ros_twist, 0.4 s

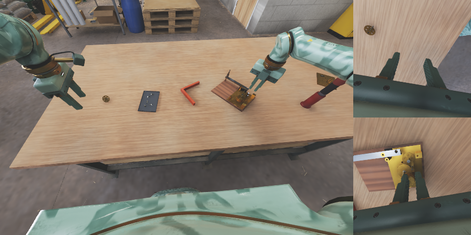R 580 -431 97, 3 0 -100, -73 -68 -2, 15. L 489 323 182, 0 -1 -100, -99 -15 0, 51. Base. Camera 173 -6 511, 54 -5 -84, -9 -100 0

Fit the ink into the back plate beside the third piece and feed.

right_twist: {linear: {x: 0.000, y: -0.001, z: 0.051}, angular: {x: 0.00, y: -0.01, z: 0.00}}
right_gripper: {position: 0.070}
left_twist: {linear: {x: 0.000, y: 0.000, z: 0.000}, angular: {x: 0.00, y: 0.00, z: 0.00}}
left_gripper: {position: 0.051}
cmd_vel: {linear: {x: 0.000, y: 0.000}, angular: {z: 0.000}}
